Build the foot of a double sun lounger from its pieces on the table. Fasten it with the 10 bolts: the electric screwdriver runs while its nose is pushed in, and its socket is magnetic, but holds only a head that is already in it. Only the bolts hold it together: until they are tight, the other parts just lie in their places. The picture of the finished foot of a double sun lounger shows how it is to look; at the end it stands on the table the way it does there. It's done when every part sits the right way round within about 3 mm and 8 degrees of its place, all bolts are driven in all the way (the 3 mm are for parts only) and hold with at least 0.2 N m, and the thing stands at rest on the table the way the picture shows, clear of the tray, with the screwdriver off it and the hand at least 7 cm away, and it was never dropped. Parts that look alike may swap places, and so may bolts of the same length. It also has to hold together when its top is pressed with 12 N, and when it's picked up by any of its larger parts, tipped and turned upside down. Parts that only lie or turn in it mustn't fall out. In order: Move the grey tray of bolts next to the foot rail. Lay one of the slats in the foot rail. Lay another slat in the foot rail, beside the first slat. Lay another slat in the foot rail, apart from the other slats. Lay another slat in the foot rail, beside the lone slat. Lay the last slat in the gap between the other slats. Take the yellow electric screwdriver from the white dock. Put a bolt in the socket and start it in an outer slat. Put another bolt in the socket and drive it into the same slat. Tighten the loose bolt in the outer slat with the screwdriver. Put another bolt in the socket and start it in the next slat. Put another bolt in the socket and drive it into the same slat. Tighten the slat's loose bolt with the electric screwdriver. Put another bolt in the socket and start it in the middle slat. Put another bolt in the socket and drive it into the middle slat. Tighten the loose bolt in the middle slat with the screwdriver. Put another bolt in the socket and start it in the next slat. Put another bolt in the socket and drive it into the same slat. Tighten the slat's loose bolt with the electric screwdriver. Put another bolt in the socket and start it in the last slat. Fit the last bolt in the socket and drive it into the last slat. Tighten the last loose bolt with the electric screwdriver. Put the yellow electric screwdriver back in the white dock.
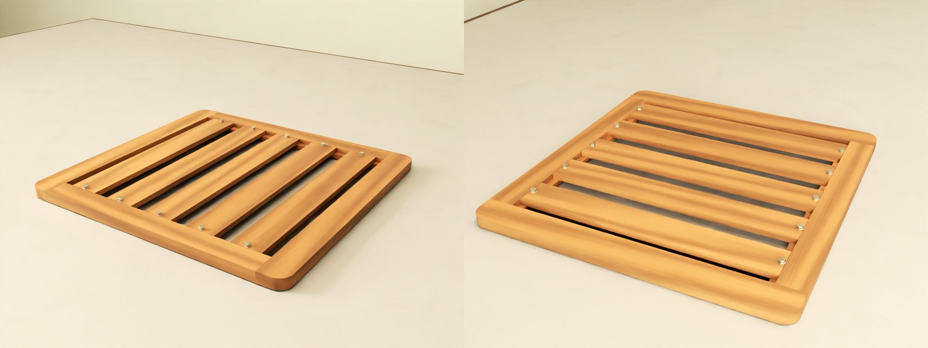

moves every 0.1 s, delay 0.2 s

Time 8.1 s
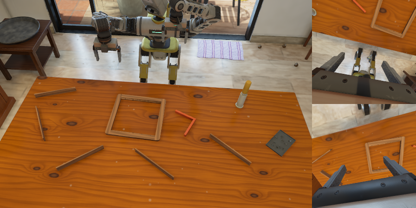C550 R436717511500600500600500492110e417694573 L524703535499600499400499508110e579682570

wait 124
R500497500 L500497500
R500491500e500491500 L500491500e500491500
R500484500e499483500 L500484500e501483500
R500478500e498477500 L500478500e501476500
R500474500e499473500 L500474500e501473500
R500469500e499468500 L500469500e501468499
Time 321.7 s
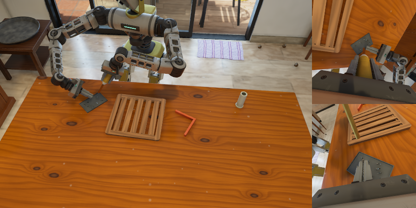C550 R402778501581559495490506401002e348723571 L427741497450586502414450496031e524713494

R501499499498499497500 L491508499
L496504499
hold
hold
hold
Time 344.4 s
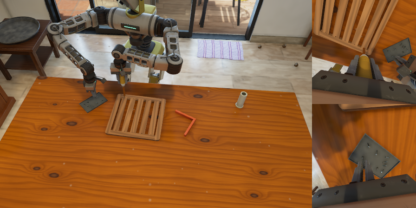C550 R404784509500600500502500400008e355703556 L451753506499600498400499497031e522707493

hold
hold
hold
hold
hold
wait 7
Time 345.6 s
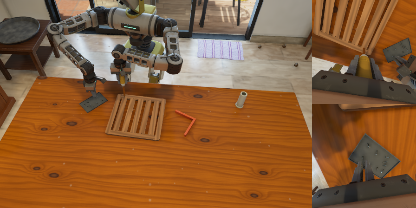C550 R404784509500600500502500400008e355703556 L451753506499600498400499497031e522707493

hold
hold
hold
hold
hold
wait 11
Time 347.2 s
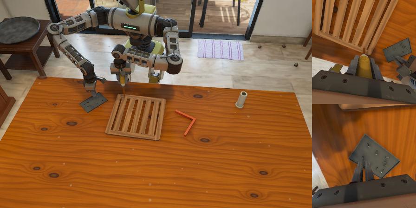C550 R404784509500600500502500400008e355703556 L451753506499600498400499497031e522707493

hold
hold
hold
hold
hold
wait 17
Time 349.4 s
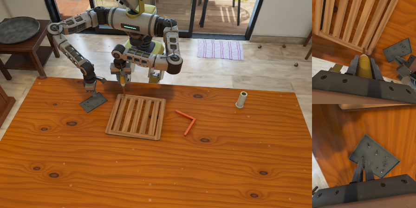C550 R404784509500600500502500400008e355703556 L451753506499600498400499497031e522707493

hold
hold
hold
hold
hold
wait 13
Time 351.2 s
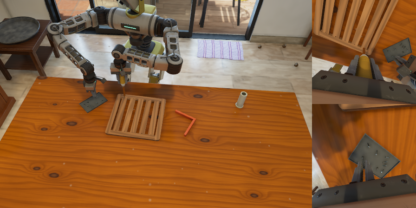C550 R404784509500600500502500400008e355703556 L451753506499600498400499497031e522707493

hold
hold
hold
hold
hold
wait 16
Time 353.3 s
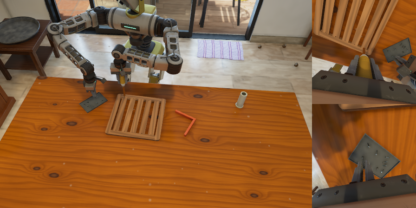C550 R404784509500600500502500400008e355703556 L451753506499600498400499497031e522707493

hold
hold
L500499500
hold
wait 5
L500499500
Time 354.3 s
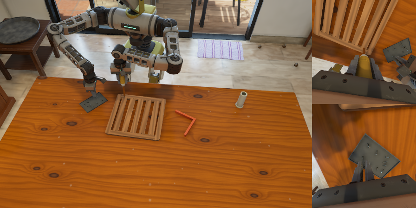C550 R404784509500600500502500400008e355703556 L451753506499600498400499497031e522707493

hold
hold
hold
hold
hold
L500499500
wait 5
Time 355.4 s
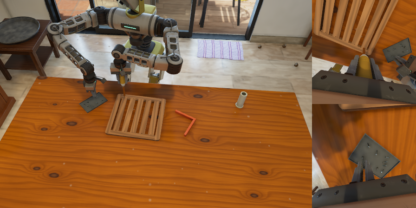C550 R404784509500600500502500400008e355703556 L451753506499600498400499497031e522707493

hold
hold
hold
hold
hold
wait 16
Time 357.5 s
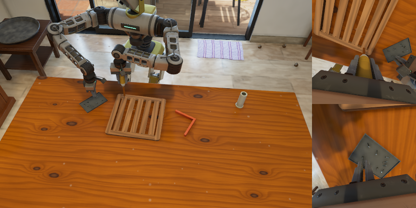C550 R404784509500600500502500400008e355703556 L451753506499600498400499497031e522707493

hold
hold
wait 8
L500501501
L500503502
L499505503
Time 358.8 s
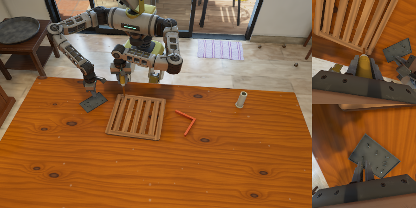C550 R404784509500600500502500400008e355703556 L451753506499600498400499497031e522707493

L499505503
L499504502
L500503501
L500503501
L501503500
